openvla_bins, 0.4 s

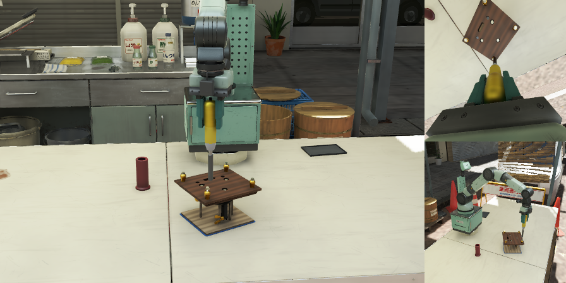R -5 -47 1323, -1 95 32, 97 8 -22, 34. Camera 707, 1 -94 -33

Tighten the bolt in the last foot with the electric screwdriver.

112 135 120 129 128 129 0
